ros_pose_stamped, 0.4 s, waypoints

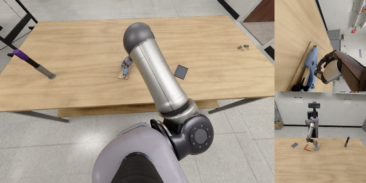R 552 -139 52, 47 25 -85, -46 89 1, 0, tips 15 34 90, 16 45 91, 5 37 58, -8 34 52. Base. Head -24 64. Camera 108 -26 558, 40 -18 -90, -41 -91 0
pose: {position: {x: 0.5524, y: -0.1389, z: 0.0518}, orientation: {x: -0.227, y: 0.934, z: 0.068, w: 0.269}}
gripper: {position: 0.0000}
thumb: {thumb_x: 0.0155, thumb_y: 0.0339, thumb_z: 0.0896}
index: {index_x: 0.0158, index_y: 0.0453, index_z: 0.0910}
middle: {middle_x: 0.0052, middle_y: 0.0366, middle_z: 0.0579}
ring: {ring_x: -0.0083, ring_y: 0.0340, ring_z: 0.0518}
base: {forward: 0.0000, left: 0.0000, turn_left: 0.000}
head: {pan: -0.417, tilt: 1.117}

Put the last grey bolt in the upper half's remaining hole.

pose: {position: {x: 0.5523, y: -0.1392, z: 0.0524}, orientation: {x: -0.226, y: 0.934, z: 0.069, w: 0.269}}
thumb: {thumb_x: 0.0148, thumb_y: 0.0349, thumb_z: 0.0895}
index: {index_x: 0.0161, index_y: 0.0437, index_z: 0.0904}
middle: {middle_x: 0.0052, middle_y: 0.0367, middle_z: 0.0582}
ring: {ring_x: -0.0083, ring_y: 0.0340, ring_z: 0.0519}
base: {forward: -0.0001, left: -0.0004, turn_left: 0.001}
head: {pan: -0.416, tilt: 1.117}
